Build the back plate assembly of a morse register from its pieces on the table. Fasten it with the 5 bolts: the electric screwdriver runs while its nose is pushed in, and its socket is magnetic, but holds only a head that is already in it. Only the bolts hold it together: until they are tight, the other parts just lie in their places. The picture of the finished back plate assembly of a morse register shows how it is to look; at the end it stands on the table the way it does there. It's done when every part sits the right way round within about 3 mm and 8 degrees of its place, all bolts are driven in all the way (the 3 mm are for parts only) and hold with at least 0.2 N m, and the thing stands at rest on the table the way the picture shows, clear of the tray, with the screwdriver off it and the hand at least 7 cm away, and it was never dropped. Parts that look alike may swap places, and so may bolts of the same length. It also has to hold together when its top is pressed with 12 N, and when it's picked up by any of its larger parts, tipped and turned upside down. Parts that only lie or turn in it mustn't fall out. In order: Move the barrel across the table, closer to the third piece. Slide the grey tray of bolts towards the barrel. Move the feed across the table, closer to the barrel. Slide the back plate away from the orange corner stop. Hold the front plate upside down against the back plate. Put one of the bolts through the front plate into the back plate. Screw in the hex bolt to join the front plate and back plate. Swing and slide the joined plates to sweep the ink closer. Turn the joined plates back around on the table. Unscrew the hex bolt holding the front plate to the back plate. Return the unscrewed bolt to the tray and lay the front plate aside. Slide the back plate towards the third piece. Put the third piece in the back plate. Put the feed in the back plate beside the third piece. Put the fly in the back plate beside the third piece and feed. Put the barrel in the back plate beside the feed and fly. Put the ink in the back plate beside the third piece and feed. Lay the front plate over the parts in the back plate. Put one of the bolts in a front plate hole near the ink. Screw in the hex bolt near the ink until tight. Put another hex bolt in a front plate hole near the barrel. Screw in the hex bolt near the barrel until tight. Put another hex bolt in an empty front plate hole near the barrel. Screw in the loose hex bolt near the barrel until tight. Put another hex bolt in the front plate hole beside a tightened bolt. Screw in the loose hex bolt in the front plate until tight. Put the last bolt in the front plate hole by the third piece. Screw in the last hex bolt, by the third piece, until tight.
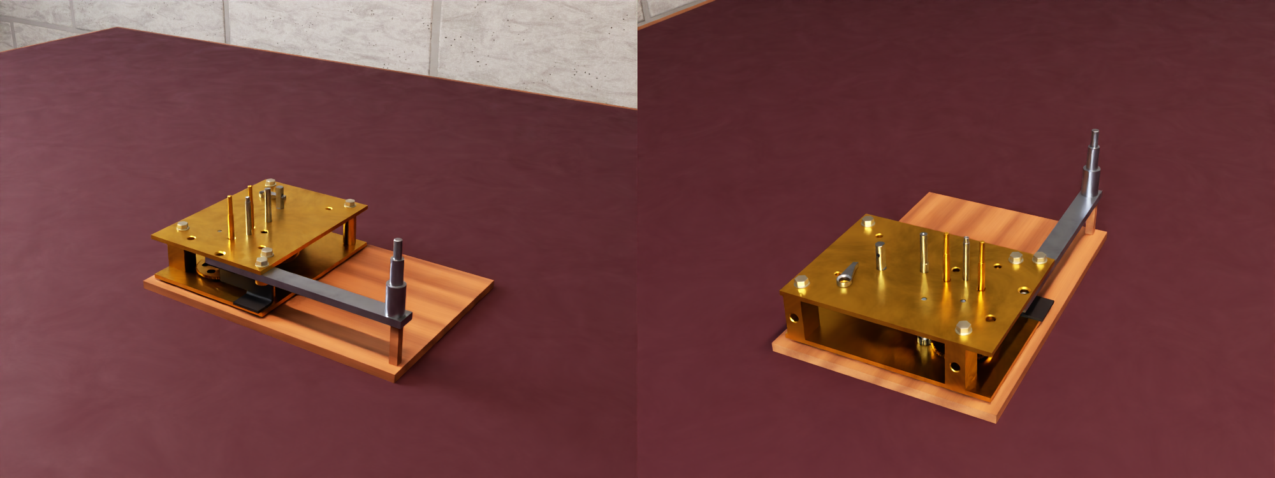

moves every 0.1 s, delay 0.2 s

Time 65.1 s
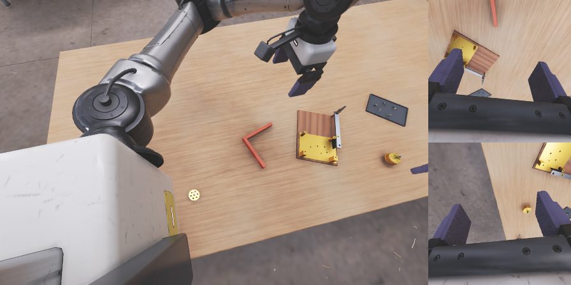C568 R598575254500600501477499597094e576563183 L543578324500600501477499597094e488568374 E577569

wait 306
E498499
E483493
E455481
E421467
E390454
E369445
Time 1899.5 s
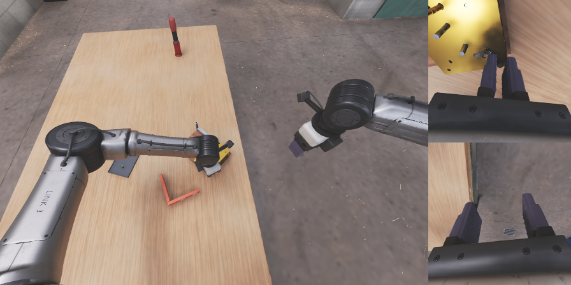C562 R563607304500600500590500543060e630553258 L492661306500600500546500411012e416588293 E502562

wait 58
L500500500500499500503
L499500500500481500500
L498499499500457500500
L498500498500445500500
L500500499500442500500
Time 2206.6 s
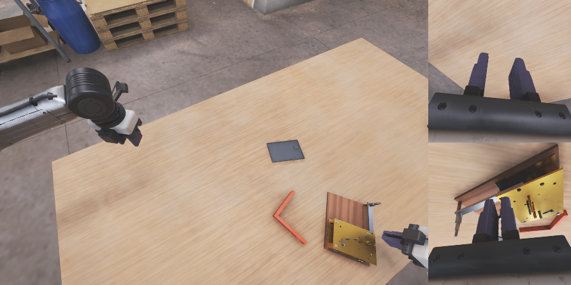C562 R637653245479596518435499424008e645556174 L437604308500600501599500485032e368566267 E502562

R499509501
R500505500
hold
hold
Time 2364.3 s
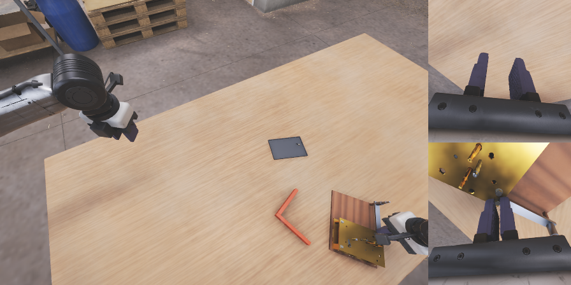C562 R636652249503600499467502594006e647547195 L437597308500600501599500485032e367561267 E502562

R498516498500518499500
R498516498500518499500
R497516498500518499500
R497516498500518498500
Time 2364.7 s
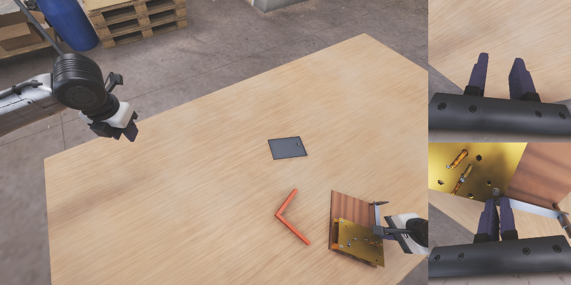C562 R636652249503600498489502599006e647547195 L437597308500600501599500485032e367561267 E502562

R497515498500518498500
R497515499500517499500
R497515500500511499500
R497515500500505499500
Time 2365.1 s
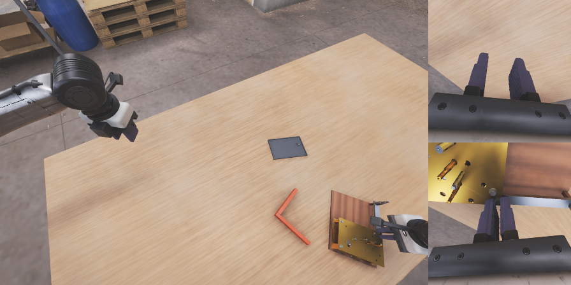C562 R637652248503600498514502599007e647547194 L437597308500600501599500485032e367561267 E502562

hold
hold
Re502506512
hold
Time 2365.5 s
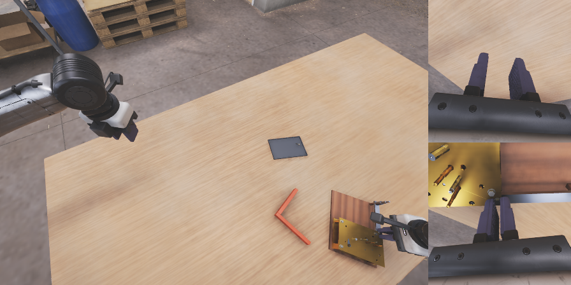C562 R637652248502600498522502597007e647546194 L437597308500600501599500485032e367561267 E502562

hold
hold
hold
hold
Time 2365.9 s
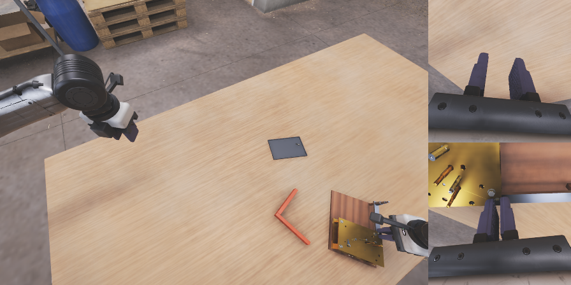C562 R637652248502600498522502597007e647545196 L437598308500600501599500485032e367561267 E502562

hold
hold
hold
hold
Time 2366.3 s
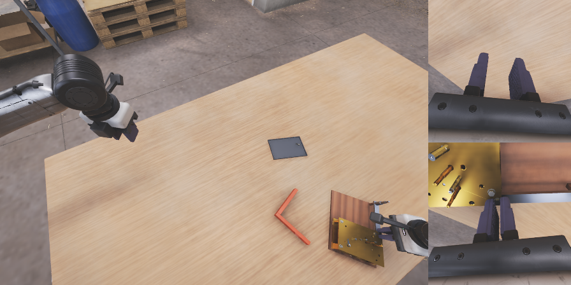C562 R637652248502600498522502597007e647545196 L437598308500600501599500485032e367561267 E502562

hold
hold
hold
hold
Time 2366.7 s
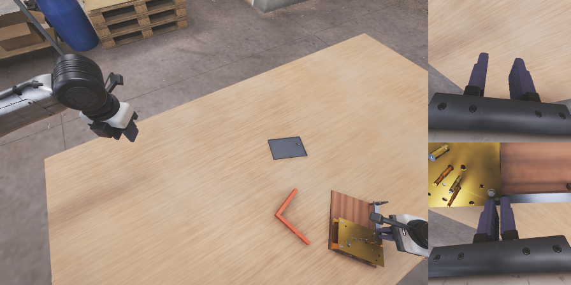C562 R637652248502600498522502597007e647545196 L437598308500600501599500485032e367561267 E502562

hold
R497512501
R497509501
R497507501
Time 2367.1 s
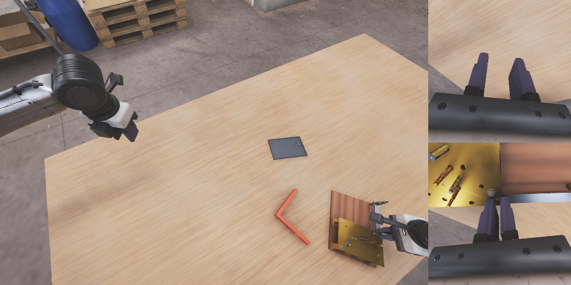C562 R637652248502600498523502597007e647545196 L437598308500600501599500485032e367561267 E502562

R497504501499501499515
R497502501499501499505
R496501501
R497499501
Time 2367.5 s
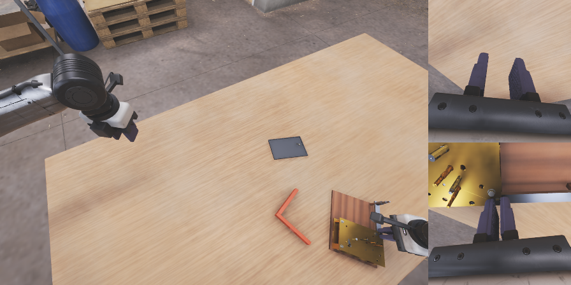C562 R637652248503600497523502597007e647545196 L437597308500600501599500485032e368561267 E502562

R499498501
hold
hold
hold
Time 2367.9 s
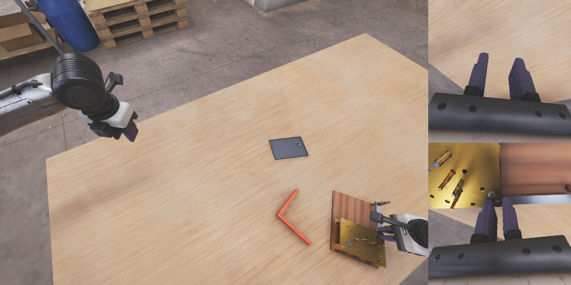C562 R636651248503600497523502597012e647545196 L437597308500600501599500485032e368561267 E502562

hold
hold
hold
hold
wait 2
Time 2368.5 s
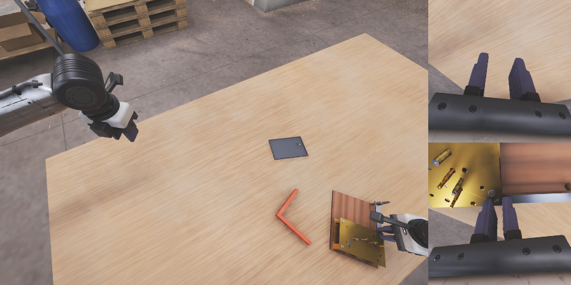C562 R636651248503600497524502597012e647545196 L437597308500600501599500485032e368561267 E502562

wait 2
R500500500500500500520
R499497500
R499491500
R500484500
R501480500
R501480500
R500483500
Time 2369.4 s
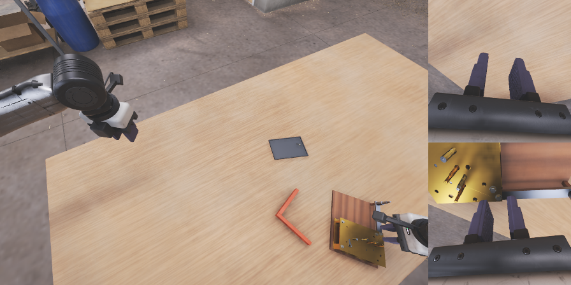C562 R636648248503600497524502597028e647542195 L437597308500600501599500485032e368561267 E502562

R500488500
hold
hold
hold
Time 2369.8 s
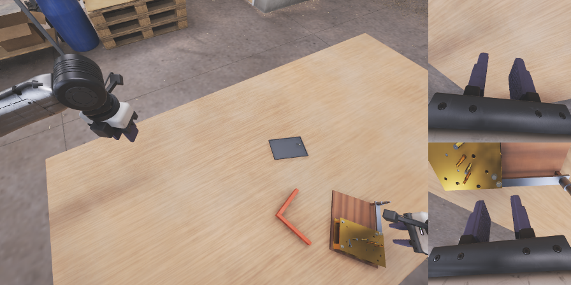C562 R636640248503600497524502597032e645536193 L437598308500600501599500485032e368561267 E502562

hold
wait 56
R500498500 L500498500
R500491500 L500491500
R500482500e499482500 L500483500e500483500
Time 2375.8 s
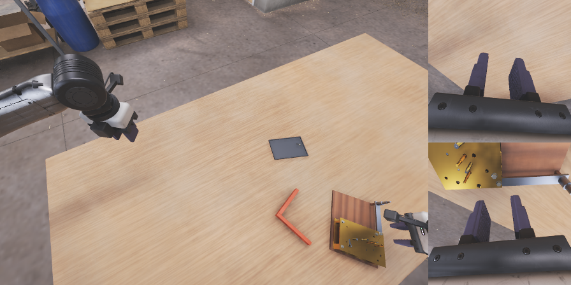C562 R636640248503600497524502597032e645536193 L437598308500600501599500485032e368561267 E502562

R500477500e501475501 L500477500e500475500
R500477501e502475502 L500476501e500474500
R500481501e503480501 L500481500e500480500
R500488500 L500488500
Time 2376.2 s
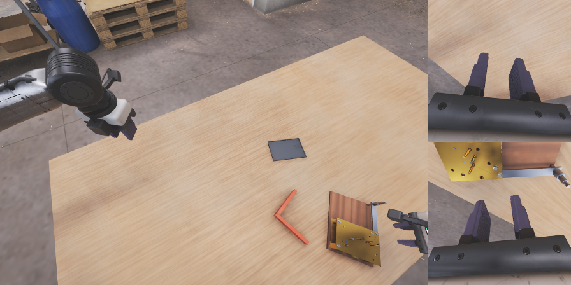C562 R636637248504600497524502597032e644535192 L437595308500600501599500485032e368560267 E502562

hold
hold
hold
hold
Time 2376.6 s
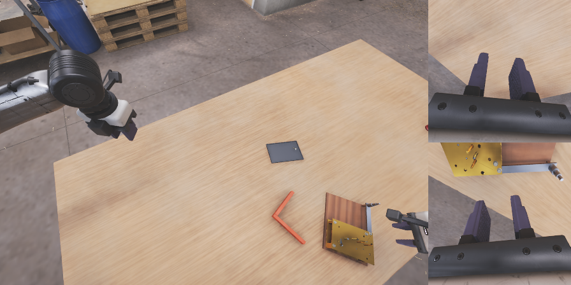C562 R636638248503600497524502597032e644534192 L437596308500600500599500485032e368560267 E502562

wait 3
B501501500
B508504500
B519510500
B530518500
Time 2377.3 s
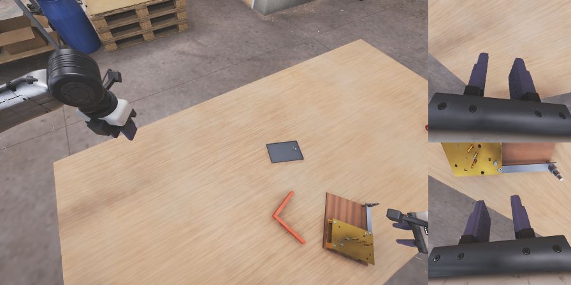C562 R636638248503600497524502597032e644534192 L437595308500600500599500485032e368559267 E502562

B540524500
B549528499
B553531499
B555532500
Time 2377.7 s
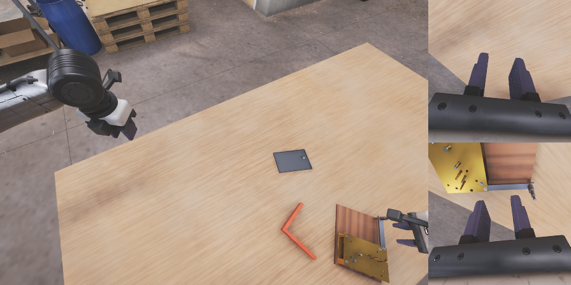C562 R636638248503600497524502597032e645534190 L437595308500600501599500485032e370559264 E502562

B554531500
B550529500
B543525500
L501501498 B534520500
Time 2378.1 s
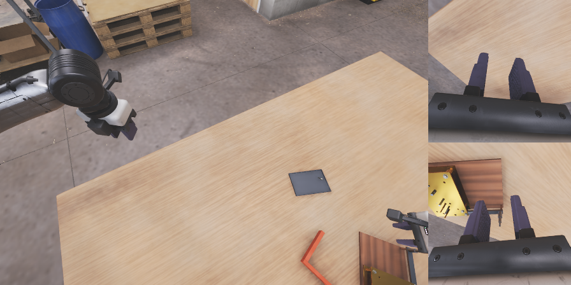C562 R636638248503600497524502597032e646534189 L437595308500600501599500485032e370559264 E502562

B524514499
B512507500
B503501494
B499499479
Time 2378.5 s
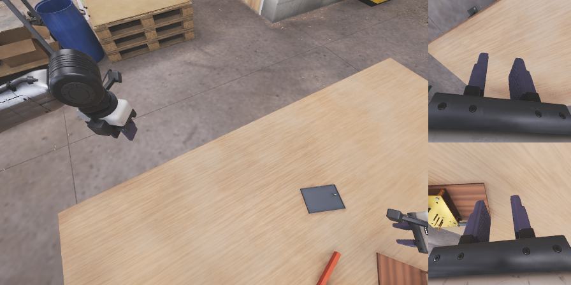C562 R636638248503600497524502597032e645534191 L437595308500600501599500485032e369560266 E502562

B499500461
B500500448
B500500444
B500500450
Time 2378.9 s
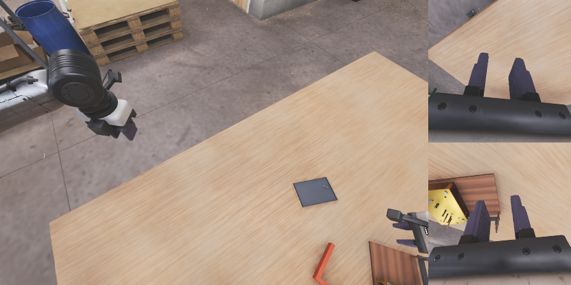C562 R636638248503600497524502597032e644534195 L437595308500600500599500485032e367559264 E502562

B501500464
B501501483
hold
hold
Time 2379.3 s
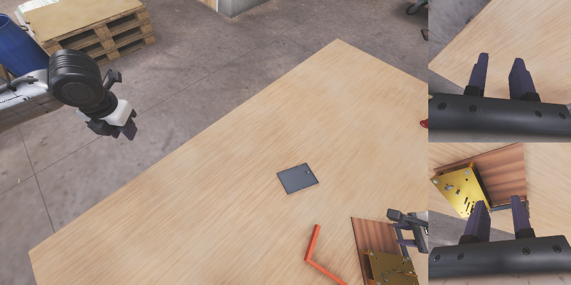C562 R636638248503600497524502597032e644534193 L437595308500600500599500485032e367559266 E502562

hold
hold
hold
hold
